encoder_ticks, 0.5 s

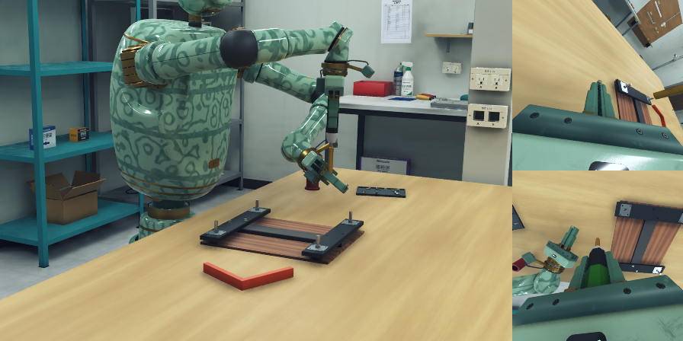R joints 110 15 -91 81 138 -114 84, 527 -43 260, -1 0 -100, 35 -94 0, 30. L joints 79 31 -113 113 3 -73 -22, 530 42 73, 83 -38 -40, -14 -85 51, 3. Torso joints 275. Base. Camera 1164 -1779 502, -43 88 -20, 90 44 2
3302,2221,1016,2974,3614,747,3002,30,2943,2404,759,3334,2088,1215,1794,3,275,0,0,2048

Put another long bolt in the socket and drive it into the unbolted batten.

3272,2213,1030,2966,3580,750,3002,0,2892,2232,692,3220,1933,1007,1638,0,275,0,0,2048
